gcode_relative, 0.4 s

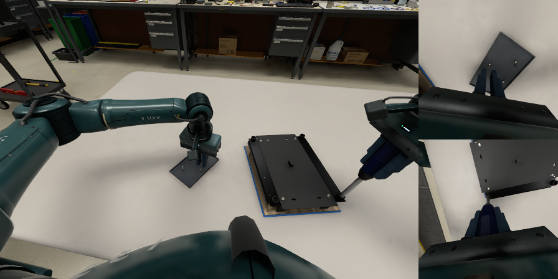R 383 -292 950, -1 1 -100, 97 26 -1, 29. L 445 98 797, 0 -1 -100, 21 98 -1, 10. Base. Head 10 45. Camera 109 14 1246, 70 12 -71, 17 -98 0

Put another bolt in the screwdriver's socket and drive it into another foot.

T1 G91 G1 X0.0 Y0.1 Z-1.3 A0.0 B0.0 C0.0 S0.0
T2 G91 G1 X-0.7 Y-0.6 Z-16.4 A0.0 B0.3 C-0.9 S10.2
